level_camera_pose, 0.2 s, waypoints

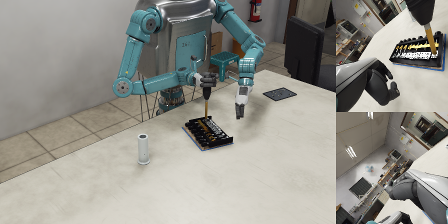R 223 603 1371, 94 -12 -31, -32 -7 -94, 0, tips 37 64 102, 19 34 73, 6 33 72. L 304 769 1357, 0 100 0, 21 0 98, 3, tips 18 -34 107, 18 -60 108, 6 -43 74. Base. Camera 823, 0 48 88, 100 0 0
R556651593594488469468493406000t500500500i500500500m500500500 L576692589500600500521500598003t500500500i500500500m500500500 B500500500

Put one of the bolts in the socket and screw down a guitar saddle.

R556651592594489469468493406000t498502499i503510483m500511486 L576692589500600500521500598002i500501500
